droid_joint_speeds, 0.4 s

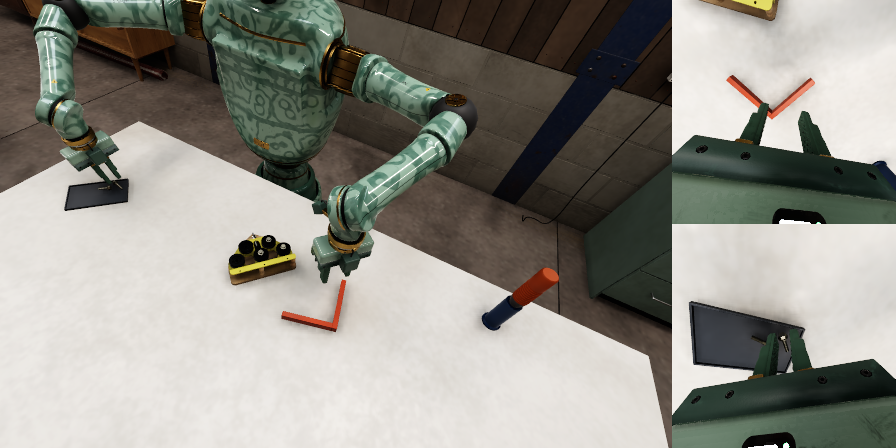R joints 106 50 -122 96 -101 75 121, 488 -285 31, -12 9 -99, -97 20 14, 18. L joints 125 67 -126 95 -108 89 -133, 497 435 133, 0 0 -100, -76 65 0, 43. Torso joints 252. Base. Camera 852 522 711, -63 -19 -75, -44 89 14

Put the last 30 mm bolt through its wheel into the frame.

[-0.03, -0.02, -0.02, -0.03, 0.01, -0.05, 0.01, 0.84, 0.00, 0.00, 0.00, 0.00, 0.00, 0.00, 0.00, 0.61, 0.000, 0.000, 0.000, 0.000]
